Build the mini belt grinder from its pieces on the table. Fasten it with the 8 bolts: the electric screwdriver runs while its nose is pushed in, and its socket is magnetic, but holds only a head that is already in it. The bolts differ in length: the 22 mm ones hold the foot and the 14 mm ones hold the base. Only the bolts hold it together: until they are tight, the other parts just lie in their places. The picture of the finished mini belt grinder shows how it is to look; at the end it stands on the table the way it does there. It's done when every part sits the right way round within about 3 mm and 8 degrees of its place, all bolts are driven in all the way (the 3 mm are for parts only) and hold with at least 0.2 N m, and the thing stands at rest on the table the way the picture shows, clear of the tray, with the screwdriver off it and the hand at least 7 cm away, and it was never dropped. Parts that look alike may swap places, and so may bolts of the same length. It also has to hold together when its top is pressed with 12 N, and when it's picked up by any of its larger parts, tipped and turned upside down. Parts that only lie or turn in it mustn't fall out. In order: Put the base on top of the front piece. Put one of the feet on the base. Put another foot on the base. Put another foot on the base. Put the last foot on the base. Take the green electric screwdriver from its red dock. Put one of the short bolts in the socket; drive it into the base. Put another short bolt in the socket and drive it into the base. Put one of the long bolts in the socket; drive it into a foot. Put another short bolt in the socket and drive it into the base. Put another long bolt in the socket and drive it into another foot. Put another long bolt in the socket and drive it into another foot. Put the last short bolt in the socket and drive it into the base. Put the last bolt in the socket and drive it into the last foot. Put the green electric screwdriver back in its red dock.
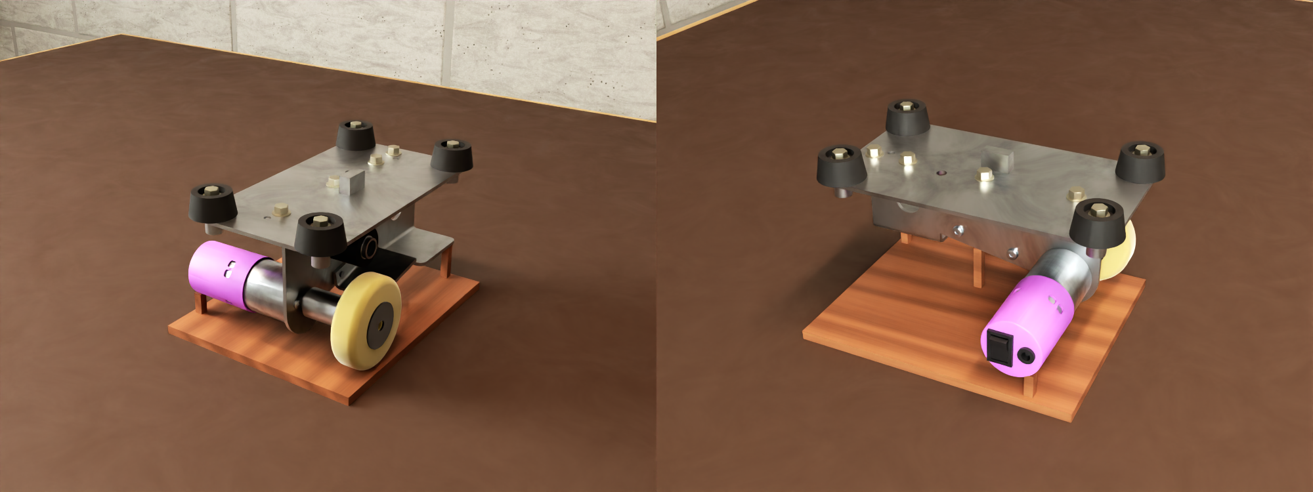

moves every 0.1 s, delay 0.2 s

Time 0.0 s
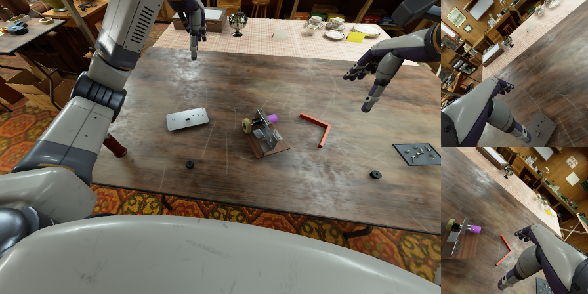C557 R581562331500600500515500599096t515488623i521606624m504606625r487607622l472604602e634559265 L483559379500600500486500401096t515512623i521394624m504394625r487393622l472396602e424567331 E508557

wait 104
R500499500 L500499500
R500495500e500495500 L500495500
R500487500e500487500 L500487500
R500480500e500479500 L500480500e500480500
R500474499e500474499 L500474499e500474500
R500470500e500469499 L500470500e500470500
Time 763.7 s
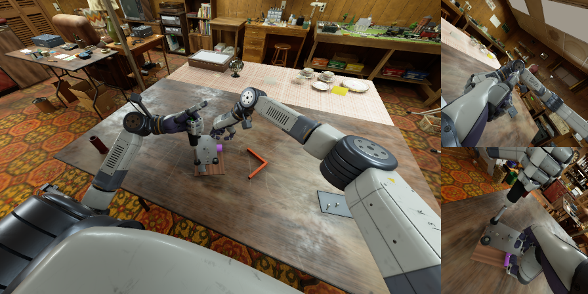C550 R501624367501600500401501513007t517532606i518563607m506544574r490540566l479540559e570571300 L488584340579506439439504421000t565405580i523464562m505469562r489471561l472459572e402622285 E522549

hold
L499503501
hold
L500504501
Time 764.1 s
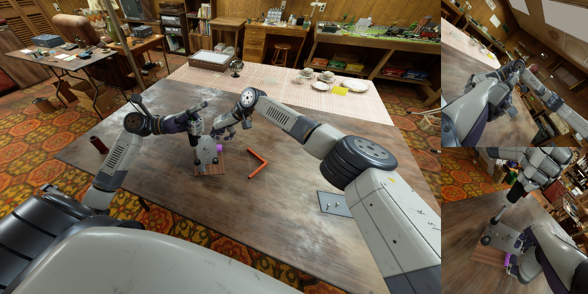C550 R501624367501600500401501513007t517532606i518563607m506544574r490540566l479540559e570571300 L488584340579506439439504421000t565405580i523464562m505469562r489471561l472459572e402622285 E522549

hold
L500503501
hold
L500503501
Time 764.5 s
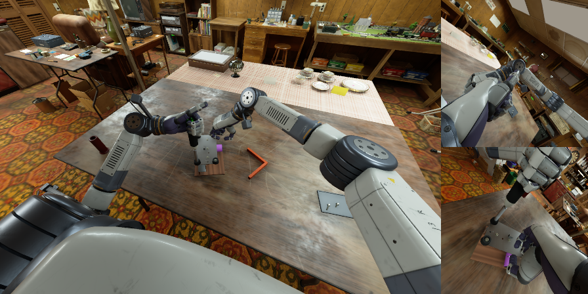C550 R501624367501600501401501513007t517532606i518563607m506544574r490540566l479540559e570571300 L488584340579506439439504421000t565405580i523464562m505469562r489471561l472459572e402623285 E522549

L500504501
hold
hold
hold
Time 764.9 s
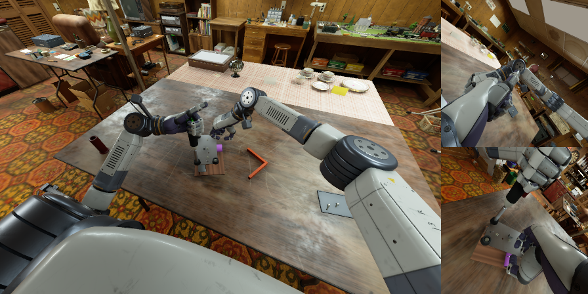C550 R501624367501600500401501513007t517532606i518563607m506544574r490540566l479540559e570571300 L488584340579506440439504421000t565405580i523464562m505469562r489471561l472459572e402623285 E522549

hold
L500504501
hold
hold
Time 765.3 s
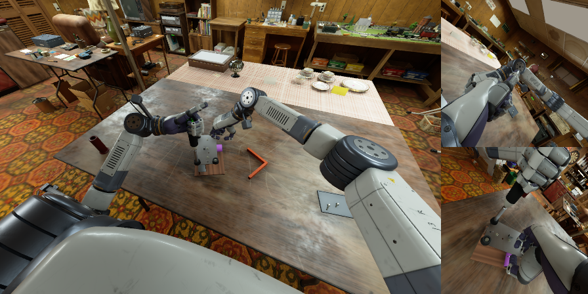C550 R501624367501600500401501513007t517532606i518563607m506544574r490540566l479540559e570571300 L488585340579506440439504421000t565405580i523464562m505469562r489471561l472459572e402623285 E522549

hold
hold
hold
L499504501
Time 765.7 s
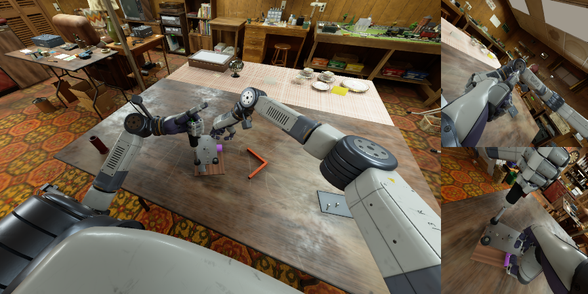C550 R501624367501600501401501513007t517532606i518563607m506544574r490540566l479540559e570571300 L488585340579506440439504421000t565405580i523464562m505469562r489471561l472459572e402623284 E522549

hold
hold
L500503501
hold
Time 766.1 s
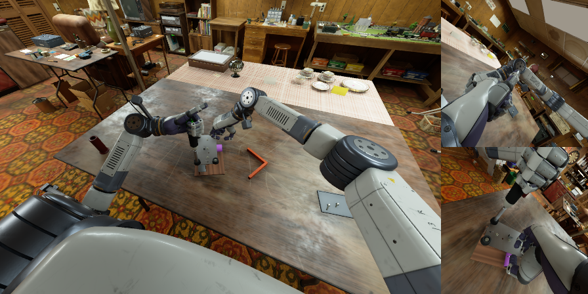C550 R501624367501600501401500513007t517532606i518563607m506544574r490540566l479540559e570571300 L488585340579506440439504421000t565405580i523464562m505469562r489471561l472459572e402623284 E522549

hold
L500504501
hold
hold
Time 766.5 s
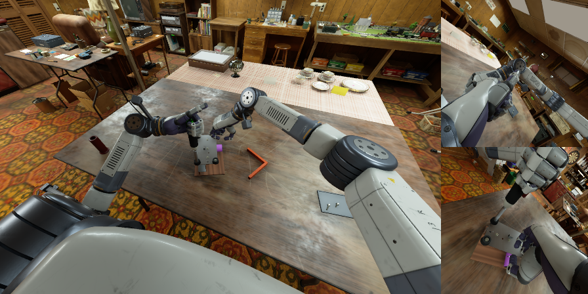C550 R501624367501600500401501513007t517532606i518563607m506544574r490540566l479540559e570571300 L488585340579506440439504421000t565405580i523464562m505469562r489471561l472459572e402623284 E522549

hold
R501500500
R507500497500503500500
R516500494500507500500 L500504501
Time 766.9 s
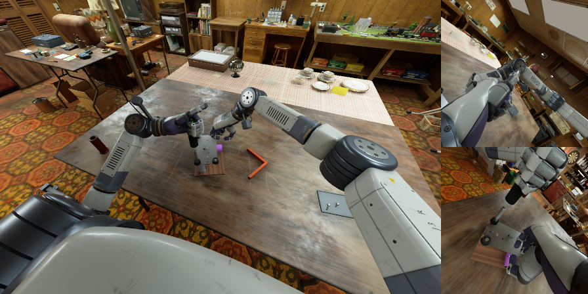C550 R501624367501600501401501513007t517532606i518563607m506544574r490540566l479540559e570571300 L488585340579506440439504421000t565405580i523464562m505469562r489471561l472459572e402623284 E522549

R527500490500510500500
R534499487500512500500
R541500484500515500500e551496479 Lr500496494
R544501483500516501500
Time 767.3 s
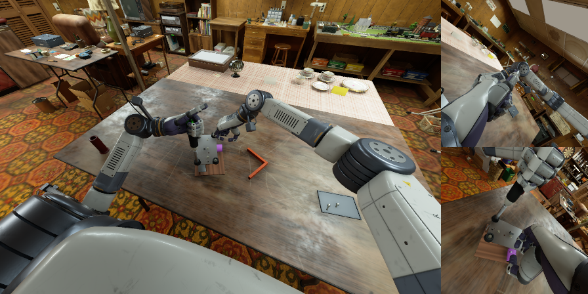C550 R507624365501600501402501521007t517532606i518563607m506544574r490540566l479540559e579572297 L488586340580506440440504420000t565405580i523464562m505469563r489471561l472459573e402623284 E522549

R545501482499517501500
R544501482499516500500e544493472
R545501483500516500500 L500504501
R545501483500516500500
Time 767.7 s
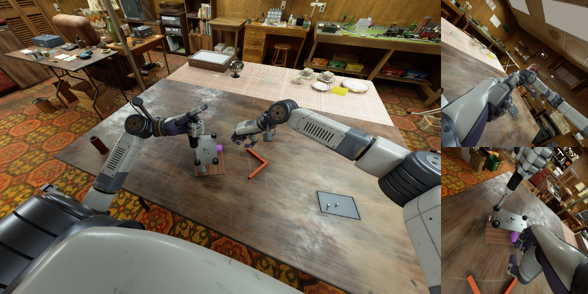C550 R524624358500600501409500542007t517532606i518563607m506544574r490540566l479540559e600571287 L488586340579506440439504421000t565405580i523464562m505469562r489471560l472459573e402623284 E522549

R544501483499517500500
R543502482499517500500e530492467
R543503482499517500500
R544504481500516500500
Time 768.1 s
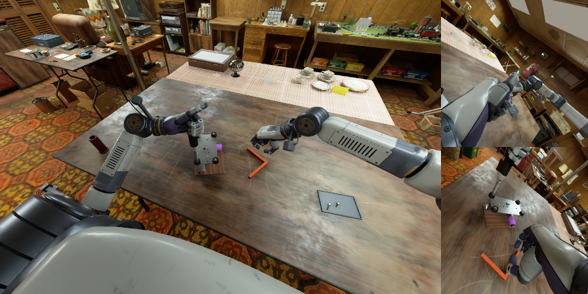C550 R543623350500600501422500562007t517532606i518563607m506544574r490540566l479540559e615567274 L488585340579506440439504421000t565405580i523464562m505469562r489471560l472459573e402623284 E522549

R543509481500516500500
R542513482500516500500
R542516483499516500500e517500466
R541516483499516500500
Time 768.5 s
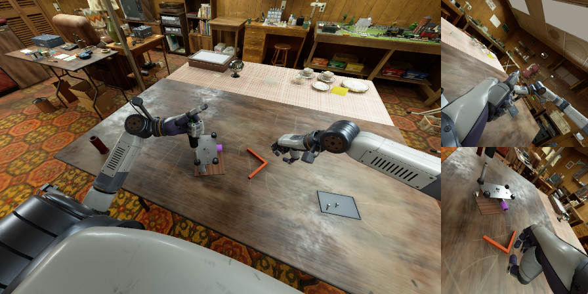C550 R560625342500600501439499579007t517532606i518563607m506544574r490540566l479540559e626566259 L488586340579506440439504421000t565405580i523464562m505469562r489471560l472459573e402623284 E522549

R542516483500515500500
R543516483500515500500
R543517484500516499500
R541517484500516499500
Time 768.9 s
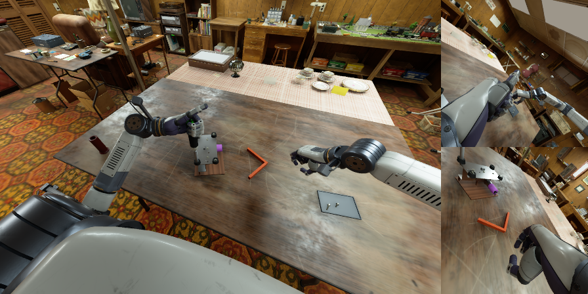C550 R578632335500600501458499591007t517532606i518563607m506544574r490540566l479540559e633567245 L488586340579506440439504421000t565405580i523464562m505469562r489471560l472459573e402623284 E522549

R539516484499515500500
R538516484499514500500e504499475
R534515485500513500500
R530514487500512500500
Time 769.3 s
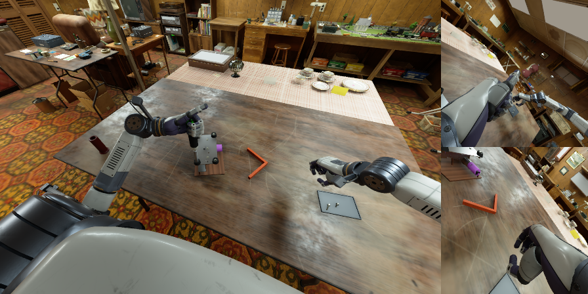C550 R595638328500600500479500598007t517532606i518563607m506544574r490540566l479540559e636569232 L488586340579506440439504421000t565405580i523464562m505469562r489471560l472459573e402623284 E522549

R525511489500510500500
R521508492500508499500
R516506493500506499500
R512505495500505500500
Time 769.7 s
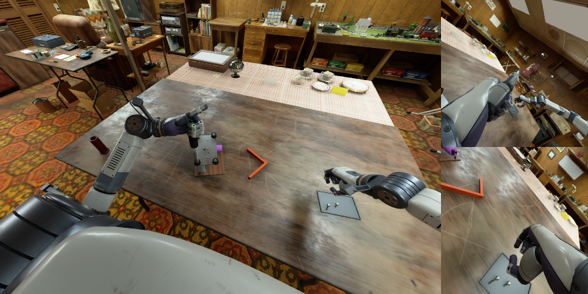C550 R608644322500600500496500600007t517532606i518563607m506544574r490540566l479540559e636569224 L488586340579506440439504421000t565405580i523464562m505469562r489471560l472459573e402623284 E522549

R507503498
hold
R500500501
hold
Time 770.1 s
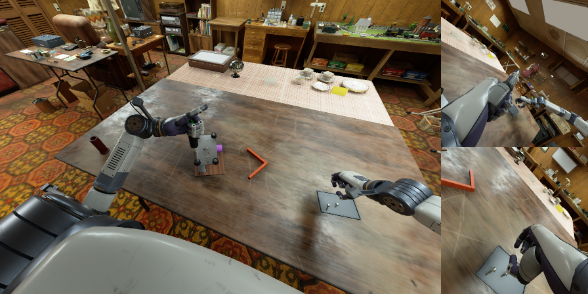C550 R613646319500600500503500600007t517532606i518563607m506544574r490540566l479540559e637570221 L488586340579506440439504421000t565405580i523464562m505469562r489471560l472459573e402623284 E522549

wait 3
L500497501
L500488501
L502479501
L506472501r500496494
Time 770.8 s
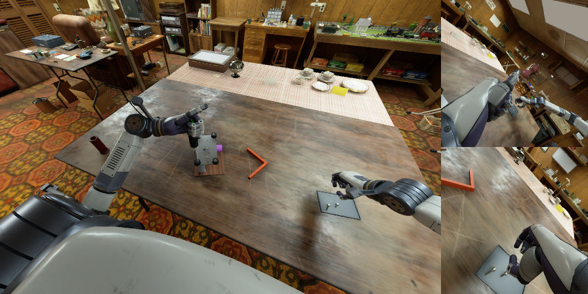C550 R613646319500600500503500600007t517532606i518563607m506544574r490540566l479540559e637570221 L488585340579506439439504421000t565405580i523464562m505469562r489471560l472459573e402623284 E522549

L515475500
L525482501
L531487502501500500500
L534489503
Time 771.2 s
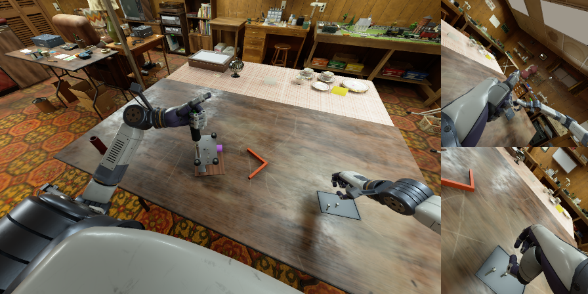C550 R613646319500600500503500600007t517532606i518563607m506544574r490540566l479540559e637570221 L492576340579505439439504421000t565405580i523464562m505469562r489471560l472459573e402621290 E522549

L534490502
L534491502
L534492502
L533492502
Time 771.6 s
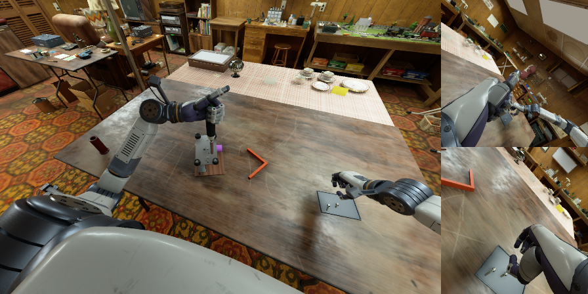C550 R613646319500600500503500600007t517532606i518563607m506544574r490540566l479540559e637570220 L506572341579505439439504421000t565405580i523464562m505469562r489471560l472459573e407620298 E522549

L533492502
L533492502
L533492501
L533491501
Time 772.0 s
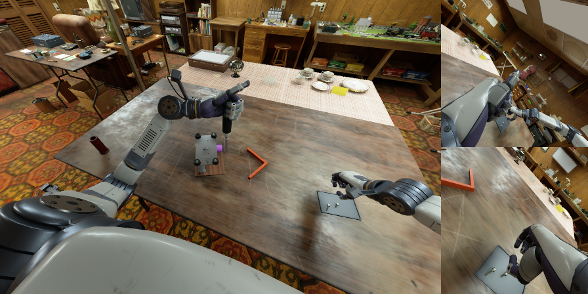C550 R613646319500600500503500600007t517532606i518563607m506544574r490540566l479540559e637570220 L520569342579505439439504421000t565405580i523464562m505469562r489471560l472459573e416619307 E522549

L533491501
L533492502
L534492502
L533491502
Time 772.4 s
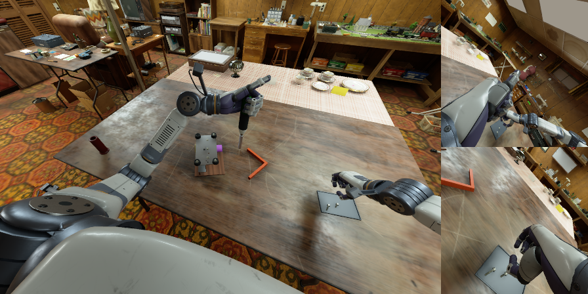C550 R613646319500600500503500600007t517532606i518563607m506544574r490540566l479540559e637570220 L534565342579505439439504421000t565405580i523464562m505469562r489471560l472459573e426617314 E522549

L533492500
L533493499
L529496497
L525499495
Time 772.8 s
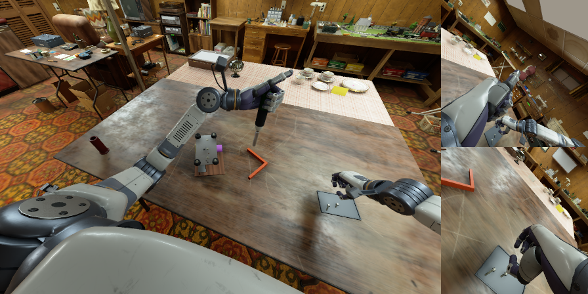C550 R613646319500600500503500600007t517532606i518563607m506544574r490540566l479540559e637570220 L547562343579505439439504421000t565405580i523464561m505469562r489471560l472459573e437615320 E522549

L519502494
L514503494
L508502496
hold
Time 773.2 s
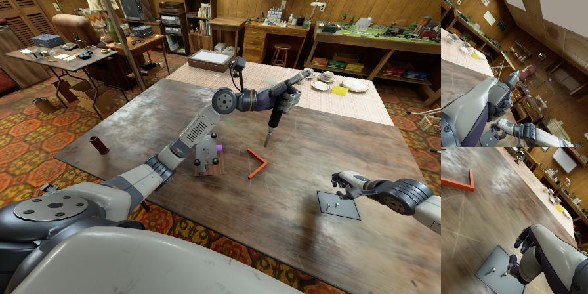C550 R613646319500600500503500600007t517532606i518563607m506544574r490540566l479540559e637570220 L557562341579505439439504421000t565405580i523464561m505469562r489471560l472459573e446615322 E522549

hold
L500500500
hold
B500499500
B500491500
B500476500
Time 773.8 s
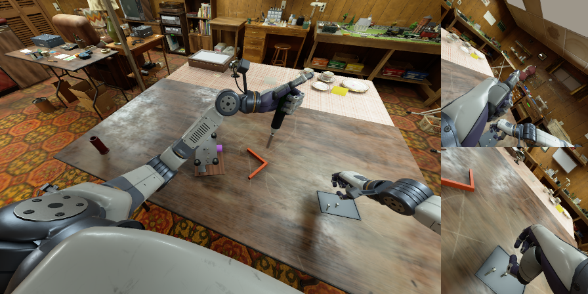C550 R613646319500600500503500600007t517532606i518563607m506544574r490540566l479540559e637570220 L559563340579505439439504421000t565405580i523464561m505469562r489471560l472459573e448615321 E522549

R502501499500500500500 B500460499
B500450499
B500450499
R501500499 B500457499
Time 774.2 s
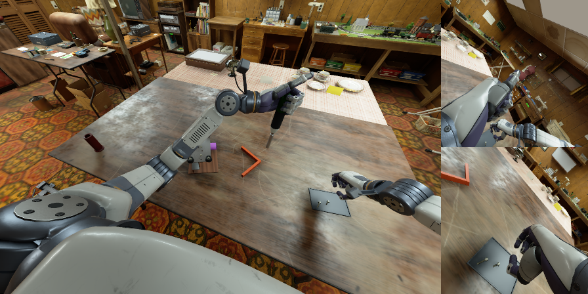C550 R614646319501600500503500600007t517532606i518563607m506544574r490540566l479540559e635570221 L559563340579504439439504421000t565405580i523464561m505469562r489471560l472459572e446615322 E522549

B500470500
B500487500
hold
hold
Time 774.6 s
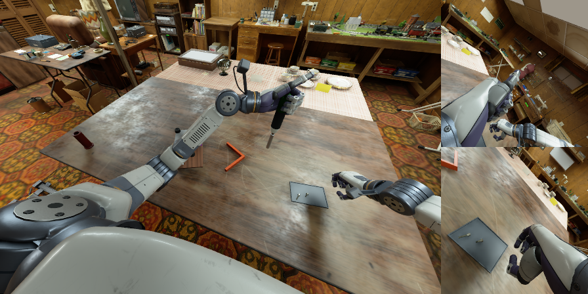C550 R613647319500600500503500600007t517532606i518563607m506544574r490540566l479540559e635570221 L559563340579505439439504421000t565405580i523464561m505469562r489471560l472459572e446615322 E522549

hold
hold
hold
hold
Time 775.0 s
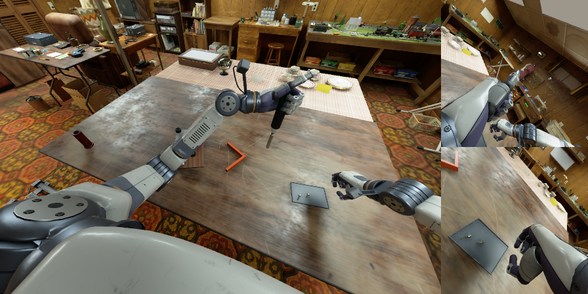C550 R613646319500600500503500600007t517532606i518563607m506544574r490540566l479540559e637570220 L559563340579504439439504421000t565405580i523464561m505469562r489471560l472459572e448615321 E522549

hold
hold
hold
hold
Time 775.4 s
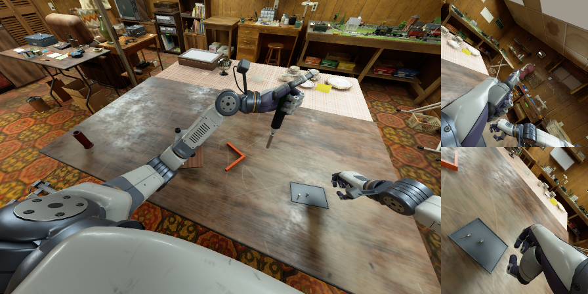C550 R613646319500600500503500600007t517532606i518563607m506544574r490540566l479540559e637570220 L559563340579505439439504421000t565405580i523464561m505469562r489471560l472459572e448615321 E522549

hold
hold
hold
hold
hold
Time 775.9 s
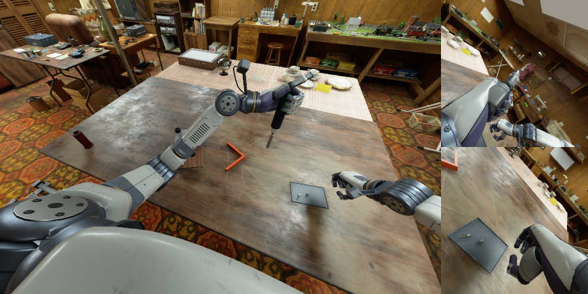C550 R613646319500600500503500600007t517532606i518563607m506544574r490540566l479540559e637570220 L559563340579505439439504421000t565405580i523464561m505469562r489471560l472459572e448615321 E522549

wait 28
Rt500498500i499501500
R499500500500497500500
R498500500500492500500
R497500500500488500500
R496500500500485500500
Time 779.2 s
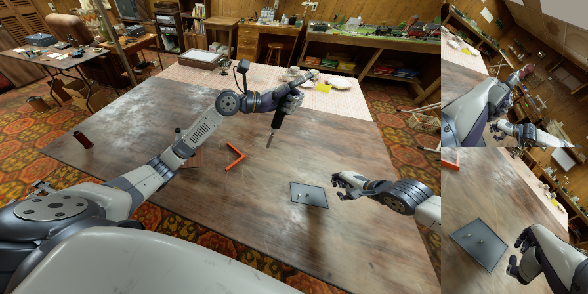C550 R613646319500600500500500600009t517530606i518564608m506544574r490540566l479540559e637569220 L559563340579505439439504421000t565405580i523464561m505469562r489471560l472459572e448615321 E522549

R495500500500482500500
R495500500500481500500
R495500500500480500500
R495500501500480500500
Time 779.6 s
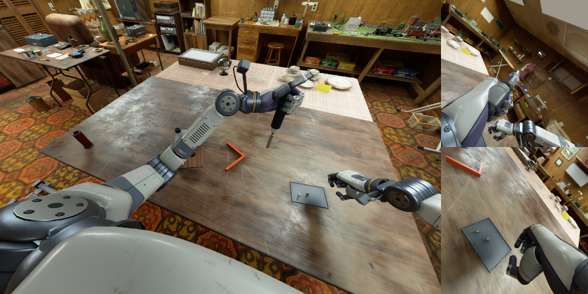C550 R611647319501600500478500597009t517530606i518564608m506544574r490540566l479540559e637568221 L559563340579505439439504421000t565405580i523464561m505469562r489471560l472459572e448615321 E522549

R495500501500480500500
R495500501500480500500
R495500500500480500500
R495500500500480500500
